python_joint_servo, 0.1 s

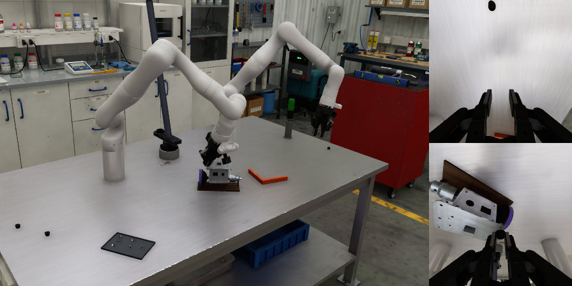R joints 11 47 -28 81 1 79 -41, 395 -70 139, -50 5 -87, -9 -100 0, 14. L joints -48 39 -9 86 -1 64 134, 427 625 131, -5 -19 -98, 100 -4 -4, 31. Camera 1560 -1043 804, -71 61 -36, 64 77 4
right.servo_j([0.197, 0.826, -0.486, 1.416, 0.021, 1.373, -0.707])
right.gripper.move(0.014)
left.servo_j([-0.842, 0.682, -0.152, 1.507, -0.018, 1.116, 2.333])
left.gripper.move(0.031)

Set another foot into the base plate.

right.servo_j([0.195, 0.826, -0.486, 1.416, 0.021, 1.373, -0.706])
right.gripper.move(0.000)
left.servo_j([-0.871, 0.705, -0.111, 1.485, 0.018, 1.041, 2.320])
